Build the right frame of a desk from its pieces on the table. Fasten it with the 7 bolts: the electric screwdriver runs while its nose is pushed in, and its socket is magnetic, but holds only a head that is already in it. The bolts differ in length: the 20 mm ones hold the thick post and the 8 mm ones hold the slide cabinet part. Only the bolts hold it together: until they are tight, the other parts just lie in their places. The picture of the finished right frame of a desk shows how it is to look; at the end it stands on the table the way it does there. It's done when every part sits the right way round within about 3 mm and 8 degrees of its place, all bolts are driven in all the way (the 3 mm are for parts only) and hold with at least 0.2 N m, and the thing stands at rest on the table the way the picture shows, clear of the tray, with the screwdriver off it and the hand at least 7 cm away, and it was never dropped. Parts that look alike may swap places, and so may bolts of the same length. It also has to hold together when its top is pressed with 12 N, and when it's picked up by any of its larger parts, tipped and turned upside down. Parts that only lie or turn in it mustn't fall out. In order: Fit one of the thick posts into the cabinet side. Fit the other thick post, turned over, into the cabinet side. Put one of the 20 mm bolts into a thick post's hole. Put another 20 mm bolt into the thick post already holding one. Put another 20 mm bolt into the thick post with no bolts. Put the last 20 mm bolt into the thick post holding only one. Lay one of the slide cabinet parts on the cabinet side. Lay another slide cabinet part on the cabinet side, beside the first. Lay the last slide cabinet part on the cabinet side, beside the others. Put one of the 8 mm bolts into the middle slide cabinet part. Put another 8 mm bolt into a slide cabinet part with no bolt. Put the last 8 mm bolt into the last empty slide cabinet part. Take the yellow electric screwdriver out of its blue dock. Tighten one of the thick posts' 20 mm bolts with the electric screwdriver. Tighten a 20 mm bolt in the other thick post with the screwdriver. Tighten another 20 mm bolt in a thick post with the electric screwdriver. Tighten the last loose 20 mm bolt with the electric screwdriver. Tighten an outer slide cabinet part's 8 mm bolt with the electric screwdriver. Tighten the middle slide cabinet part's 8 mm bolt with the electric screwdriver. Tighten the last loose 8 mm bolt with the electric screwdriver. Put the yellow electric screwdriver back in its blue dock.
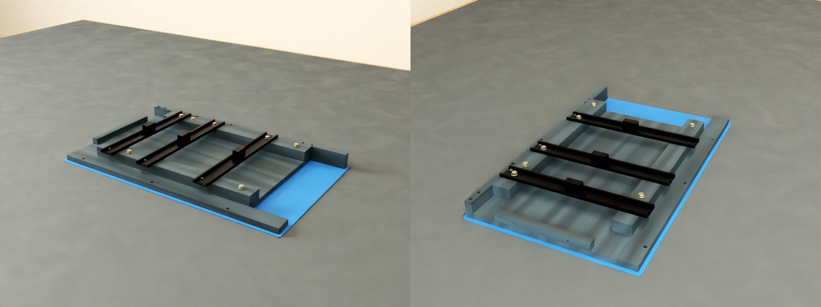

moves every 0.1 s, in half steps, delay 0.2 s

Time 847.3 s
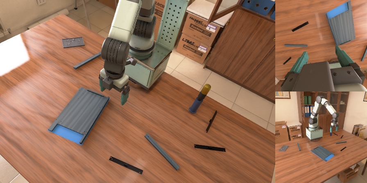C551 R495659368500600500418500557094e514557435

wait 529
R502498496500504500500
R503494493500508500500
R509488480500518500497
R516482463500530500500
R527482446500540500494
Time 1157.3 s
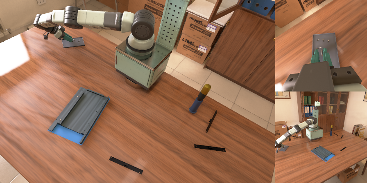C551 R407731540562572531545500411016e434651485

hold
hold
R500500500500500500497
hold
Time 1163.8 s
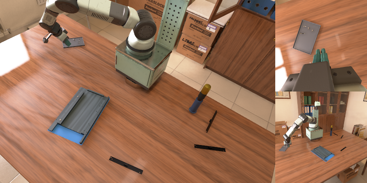C551 R411719509524592532580500440006e441603454

R533488403483468508500
R536490406484468506500
R539492408482466506500
R544490408481466505500
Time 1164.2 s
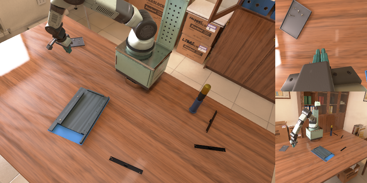C551 R417716488510596526592501460006e450590449

R547490405481464505500
R547492409481464503500
R549496410480462500500
R550496413479462498500
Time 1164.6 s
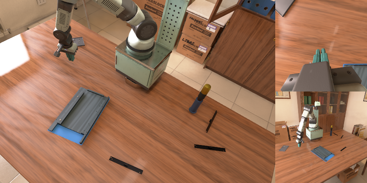C551 R426714469501599514599501486006e458581449

R551498415479462498500
R551500415477460497500
R554500414476456494500
R555500412477454492500
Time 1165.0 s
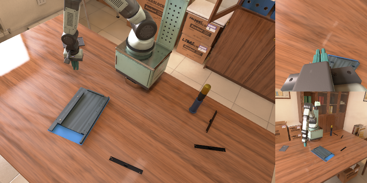C551 R437714450500600500599500514006e460576454

R555502411475454492500
R555504411475452487500e472522534
R555508417476452485500
R554510419475450483500
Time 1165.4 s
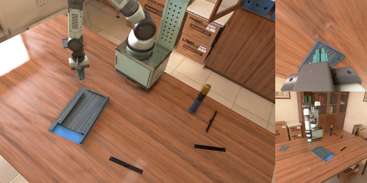C551 R449714432508598484589500546006e457578459

R555512421476450479500
R552514429478450475500
R549520436478450471500
R541524450478456469500
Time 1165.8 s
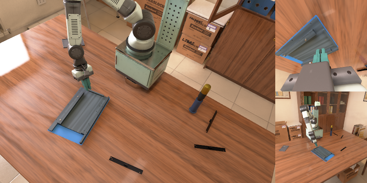C551 R460716415528593475567500575006e449588461

R531526463482462471500
R521528476488472477500
R512526488494482484500
R506520496497492492500
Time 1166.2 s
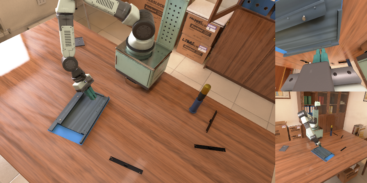C551 R468721405554581476541500591006e439606462

R503514499
hold
hold
hold
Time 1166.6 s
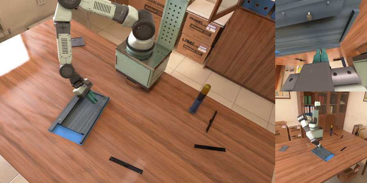C551 R469725404559577477535500593006e437611461

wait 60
R503500499
R508502497
R513504495e498508499
R515504496501500498500
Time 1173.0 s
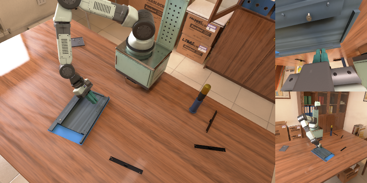C551 R469725404559577477536500593006e437611461

R515504496
R512506497
R508506497
R503504499
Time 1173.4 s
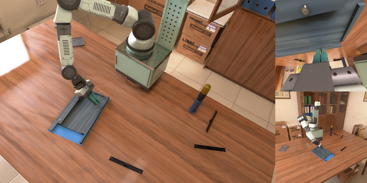C551 R473726403560577477536500593006e437612460

hold
hold
hold
hold
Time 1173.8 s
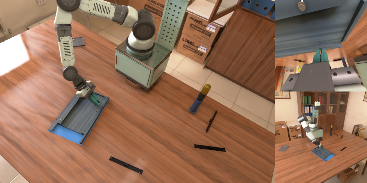C551 R473726403560577477536500593006e437613460

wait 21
R500502500
R500504500
R500504500
R500504500
hold
R502504501
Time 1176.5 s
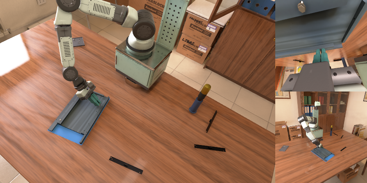C551 R473727403560577477536500593006e437613460

R502506501
hold
hold
hold
hold
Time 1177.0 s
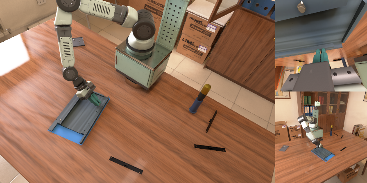C551 R473727403560577477536500593006e437613460

hold
hold
hold
Re511482463
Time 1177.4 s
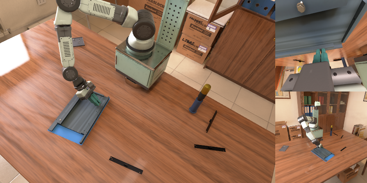C551 R473727403560576477536500593006e437613460

hold
R501502498
hold
hold
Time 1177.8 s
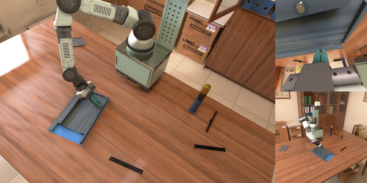C551 R473728403560577477536500593006e438611455

hold
R500498500
R500496500
R500496500
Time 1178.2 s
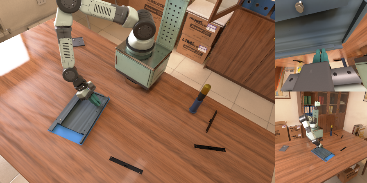C551 R473728403560577477536500593006e438611455

hold
hold
hold
hold
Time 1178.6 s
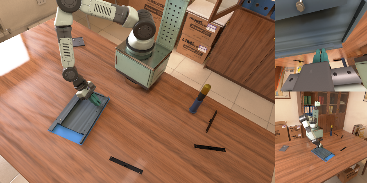C551 R473727403560577477536500593006e438610455

Re505494489
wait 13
R500502500
hold
R500502500
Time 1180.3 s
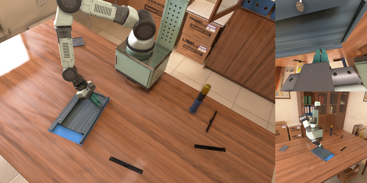C551 R473727403560577477536500593006e439610454

R500502500
R500504500
hold
hold
